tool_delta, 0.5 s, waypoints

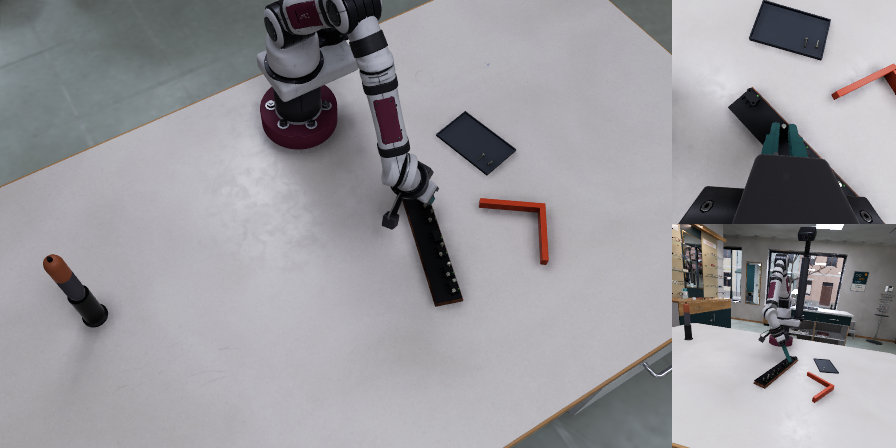R 167 1142 738, 29 89 35, 80 -2 -60, 12. Camera 1184, -1 86 51, 100 1 0

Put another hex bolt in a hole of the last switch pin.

R528506500501476502500
